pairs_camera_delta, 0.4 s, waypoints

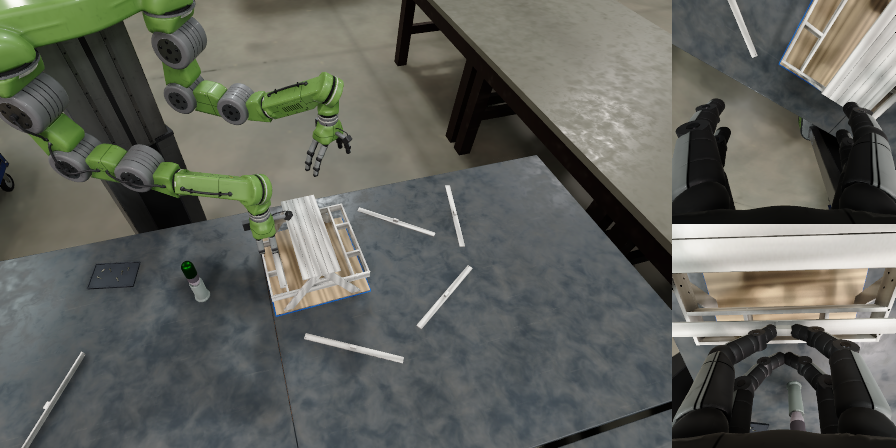R -212 68 1226, 0 62 78, 29 75 -59, 12, tips 18 -14 146, 18 14 146, -18 6 146, -18 -5 146. L -24 -211 1286, -1 62 78, -70 56 -45, 126, tips 18 74 147, 18 -74 147, -18 -74 147, -18 74 147. Base. Camera 1909, 0 -62 -78

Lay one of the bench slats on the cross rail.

R: position x=+5 y=+7 z=+8 rotation rx=+0.4 ry=-0.3 rz=+0.2 grip=-12 thumb thumb_x=+0 thumb_y=+11 thumb_z=-5 index index_x=+0 index_y=-16 index_z=-7 middle middle_x=+0 middle_y=-15 middle_z=-7 ring ring_x=+0 ring_y=+15 ring_z=-7 | L: position x=+0 y=+0 z=+0 | base forward=+0 left=+0 turn_left=+0.0
